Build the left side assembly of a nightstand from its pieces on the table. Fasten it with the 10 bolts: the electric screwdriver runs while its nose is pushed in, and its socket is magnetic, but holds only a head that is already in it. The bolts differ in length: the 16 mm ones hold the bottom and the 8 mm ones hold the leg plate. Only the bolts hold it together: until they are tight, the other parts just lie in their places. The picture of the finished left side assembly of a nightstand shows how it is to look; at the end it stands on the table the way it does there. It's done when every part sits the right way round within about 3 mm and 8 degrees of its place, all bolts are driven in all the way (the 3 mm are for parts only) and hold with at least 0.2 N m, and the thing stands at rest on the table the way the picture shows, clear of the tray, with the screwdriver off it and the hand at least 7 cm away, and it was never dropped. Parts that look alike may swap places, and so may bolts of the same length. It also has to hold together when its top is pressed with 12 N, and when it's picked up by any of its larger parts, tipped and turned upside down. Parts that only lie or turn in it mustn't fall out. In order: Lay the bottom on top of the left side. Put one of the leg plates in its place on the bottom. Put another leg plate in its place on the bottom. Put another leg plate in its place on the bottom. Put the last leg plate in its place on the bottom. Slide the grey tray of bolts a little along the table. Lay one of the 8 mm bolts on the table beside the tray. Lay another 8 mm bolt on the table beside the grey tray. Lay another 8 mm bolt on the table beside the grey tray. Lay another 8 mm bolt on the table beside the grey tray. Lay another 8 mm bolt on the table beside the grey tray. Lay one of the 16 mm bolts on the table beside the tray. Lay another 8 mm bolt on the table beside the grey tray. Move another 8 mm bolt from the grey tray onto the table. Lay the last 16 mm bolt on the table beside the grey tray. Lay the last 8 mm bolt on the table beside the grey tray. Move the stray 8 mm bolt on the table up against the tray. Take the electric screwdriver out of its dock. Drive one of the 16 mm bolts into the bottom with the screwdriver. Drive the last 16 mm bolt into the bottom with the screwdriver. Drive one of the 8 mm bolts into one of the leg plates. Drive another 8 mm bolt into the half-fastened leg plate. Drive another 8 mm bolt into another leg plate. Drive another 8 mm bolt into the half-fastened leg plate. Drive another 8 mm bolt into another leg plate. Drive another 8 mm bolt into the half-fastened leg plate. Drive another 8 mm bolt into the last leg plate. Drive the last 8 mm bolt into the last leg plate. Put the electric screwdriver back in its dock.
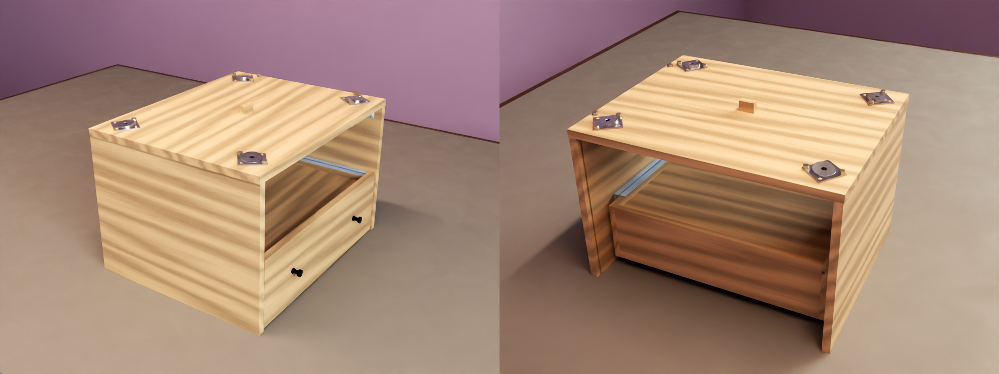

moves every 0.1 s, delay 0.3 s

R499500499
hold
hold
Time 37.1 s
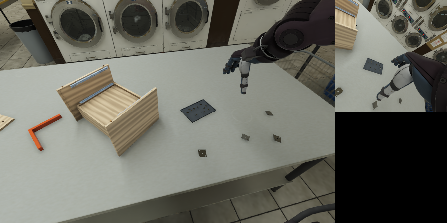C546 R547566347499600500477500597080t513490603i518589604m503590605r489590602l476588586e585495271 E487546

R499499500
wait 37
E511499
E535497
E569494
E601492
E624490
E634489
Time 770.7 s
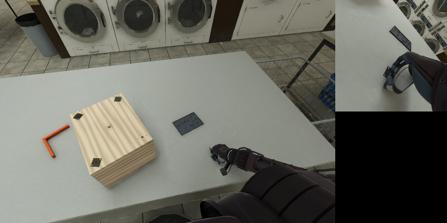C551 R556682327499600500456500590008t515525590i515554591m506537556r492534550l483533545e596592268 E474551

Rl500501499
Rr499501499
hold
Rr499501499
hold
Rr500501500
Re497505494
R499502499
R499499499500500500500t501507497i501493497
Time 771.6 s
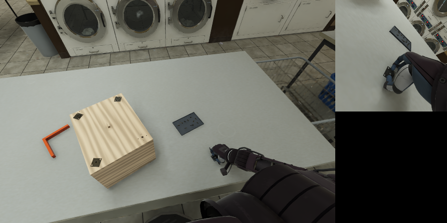C551 R556682327499600500456500590009t515525590i515554591m505538553r491536547l482535543e596592268 E474551

R499495499t500506498i500494498
R499491500
R499490500t500505498i501495498
hold
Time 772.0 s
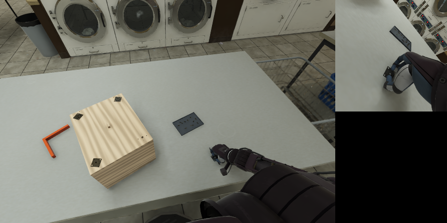C551 R556682326499600500456500590008t515525590i515554591m505538553r491536547l482535543e596593266 E474551

R499497500
Rt501506498i501494498
hold
hold
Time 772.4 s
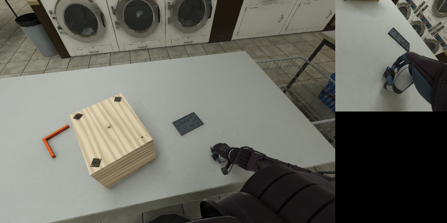C551 R556679326499600500456500590008t515525590i515554591m505538553r491536547l482535543e597591265 E474551

hold
hold
hold
R499500500
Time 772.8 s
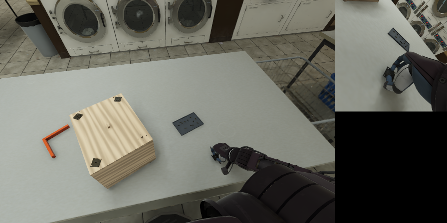C551 R556678326499600500456500590008t515525591i515554591m505538553r491536547l482535543e597591265 E474551

Rt500506497
hold
hold
hold
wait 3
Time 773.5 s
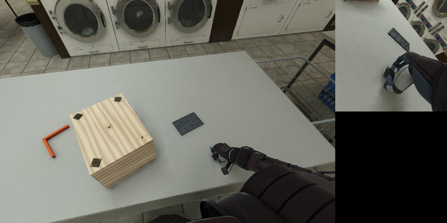C551 R556679326499600500456500590008t515525591i515554592m505538553r491536547l482535543e597591265 E474551

hold
R492493497501494500500
R483483493503487501500
R477477491505483502500
R476475492505482502500
R475475492505481502500
R476476491504482502500
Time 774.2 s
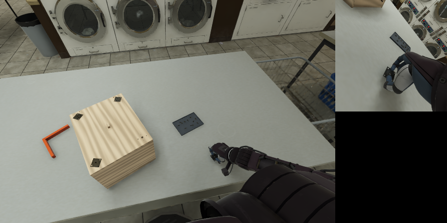C551 R552675325499600502448498586008t515525591i515554592m505538553r491536547l482535543e598588266 E474551

R475475491504482502500
R475476491504481502500
R475476492505481502500
R475477493504482502500
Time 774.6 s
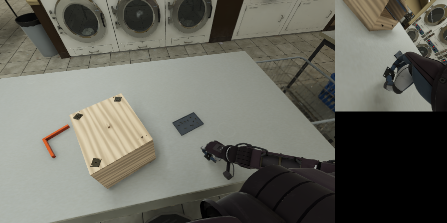C551 R542665321495600508428490569008t515525591i515554592m505538553r491536547l482535543e602581270 E474551

R475476493504482502500
R476476493504482502500
R476477492505481502500
R476478492505481502500
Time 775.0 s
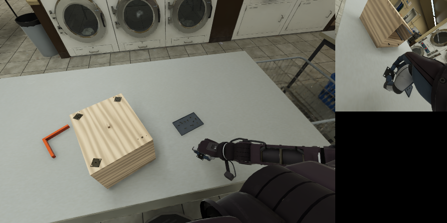C551 R532655318489599513413485546008t515525591i515554592m505538553r491536547l482535543e603573278 E474551

R477480492504483501500
R479483494504485501500
R480486494504485500500
R478487493504484500500
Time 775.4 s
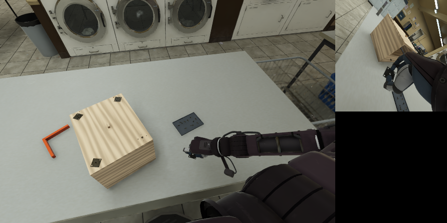C551 R522645315483597516404480520008t515525591i515554592m505538553r491536547l482535543e601565288 E474551

R475487492505482499500
R473488492506481499500e491509511
R473488493506481499500
R474488494505482499500
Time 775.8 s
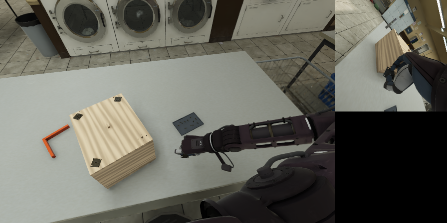C551 R514639312479596518402479497008t515525590i515554592m505538553r491536547l482535543e598562295 E474551

R474488495505482499500
R473489495506481499500t501505498
R473490495506482499500
R473491496506482499500
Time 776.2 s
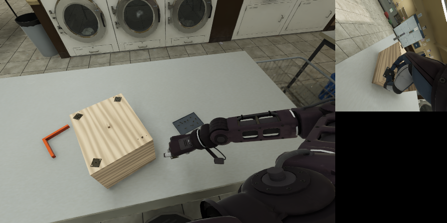C551 R504634310476595519407482469008t515525590i515554592m505538553r491536547l482535543e593566300 E474551

R474491498505482498500
R474493502504483496500
R473494505503483493500
R474494506503483492500
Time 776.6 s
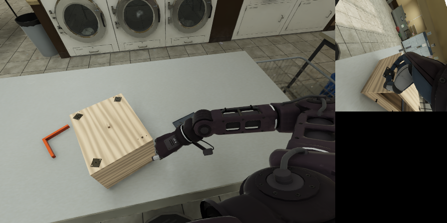C551 R493630308472594520418488444008t515525591i515554591m505538553r491536547l482535543e585572306 E474551

R474495508503483492500t500506498
R476497510503483492500
R479498514501484492500t500504499i500498500
R483498519497486490500i500499500
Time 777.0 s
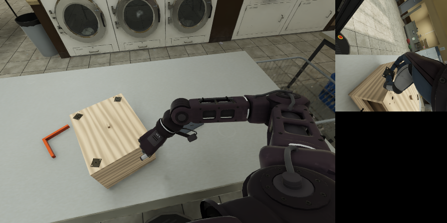C551 R482627310475595518435497424008t515525591i515553591m505538553r491536547l482535543e571576316 E474551

R506500493500505503500t500502500i500498500
Rt500502500i500497500
Rt500503500
Rt500503499i500497499
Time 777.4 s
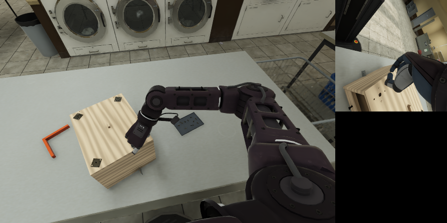C551 R474626316483598513454504411000t515531589i516548590m505538553r491536547l482535543e554577323 E474551

Rt500503499
Ri500497499
hold
Rt500502500
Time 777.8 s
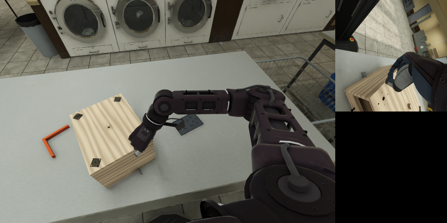C551 R477626313478596517446502416000t515534589i516545590m505538553r491536547l482535543e561578321 E474551

hold
Rt500503499i500497499
hold
hold
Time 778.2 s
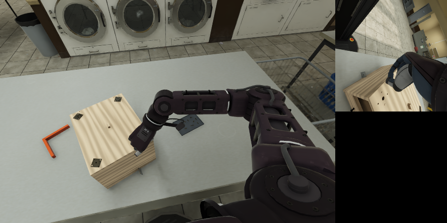C551 R477626312478596517446502416000t515535589i516544590m505538553r491536547l482535543e562577320 E474551

hold
Rt500503499
hold
hold
Ri501497499
hold
Ri501496499
Rt500504498
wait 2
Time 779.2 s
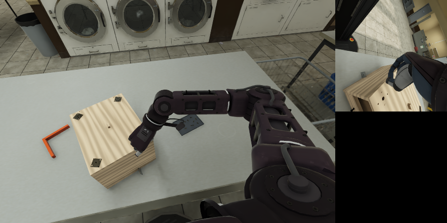C551 R477626312478596517446502416000t515535589i517544590m505538553r491536547l482535543e562577320 E474551

Ri500496498
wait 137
Rt501504499i500497500
Rt501498505i499506508m500500501
Rt497481514i496524515m500500503r500500501l500500501
Rt498464514i496536512m500500504r500499503l500500502
Rt500463508i499534504m500498507r500499505l501499505
Rt500473500m500499507r500498507l500499504
Ri501510498
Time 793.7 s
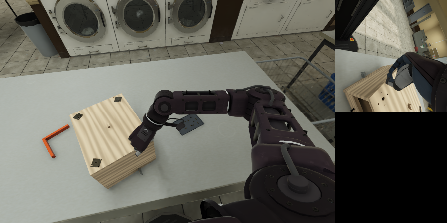C551 R477626312478596517446502416002t514530597i514552601m505538554r491536547l482535543e562577320 E474551

Rt499494498i500505499l500500501
Rl500500501
Rl500500501
Rl500500501
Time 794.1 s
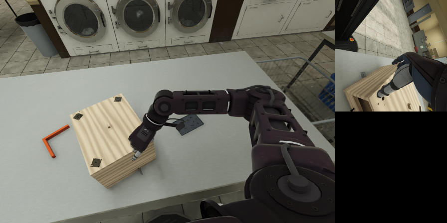C551 R477626312478596517446502416056t513492604i513586605m505536562r492534554l482534547e562577320 E474551

hold
Rl501499502
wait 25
R502498501501501499500t500509501i500495501
R514490510504506499500t500517501i500489501
R526482516507510499500i500487501
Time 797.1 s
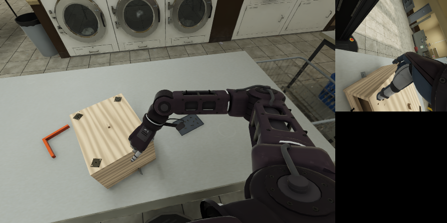C551 R477626312478596517446502416060t512490603i513589604m505537563r492534555l482533550e562577320 E474551

R525486506508510500500t500513500i500487500
R515496489507509503500t500514500i500487500
R501511478508510508500t500507500i500488500
R492523474510511512500t500504500i500495500
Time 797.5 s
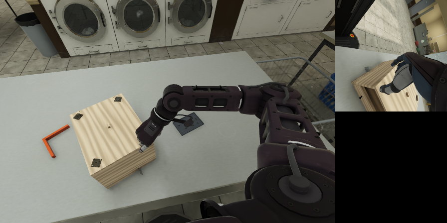C551 R485622317481595525438508422038t512505604i513576605m505537563r492534555l482533550e568574318 E474551

R489535475509509514500t500502500i500495500
R490543478508508513500
R491548480507507512500t501500500i500499500
R491549481507507511500t501508499i501491499m500500499r500500499l500500499
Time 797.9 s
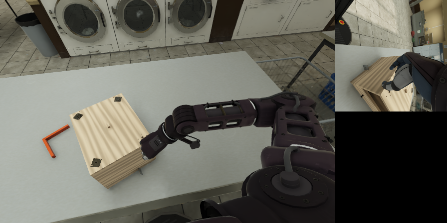C551 R484628309474588540426509433023t512515604i513564605m505537563r492534555l482533550e576576313 E474551

R492550481507507511500t501519496i502481495m500500497r500500498l500500498
R492548482507507511500t502528491i503473490r500500497
R492543485507507509500t500494501i499508501m500500501r500500501l500500501
R492537490505506507500t499485504i498517505
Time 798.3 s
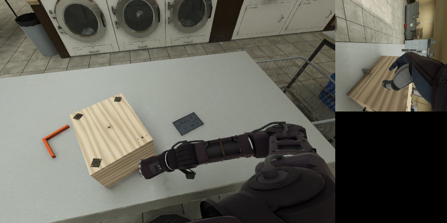C551 R480647302464578551419501442014t513520604i513557605m505537562r492534555l482533550e577592301 E474551

R492527498503503504500
R492519505
R492514510
R492512510
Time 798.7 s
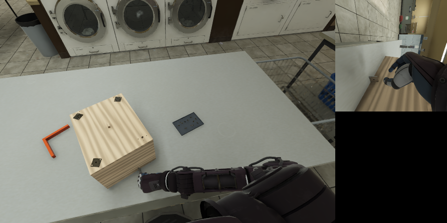C551 R477663297460569560414495449013t513521604i513558605m505537562r492534555l482533550e576607282 E474551

R495507506
hold
hold
R499500500
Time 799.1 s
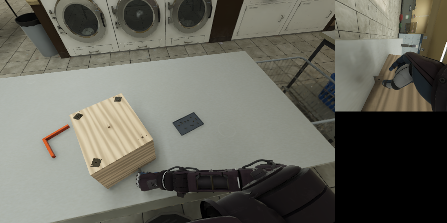C551 R474669301460569560414495449018t513518605i513560605m505537562r492534555l482533550e571611281 E474551

hold
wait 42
R499502501
R498503503
R497504504
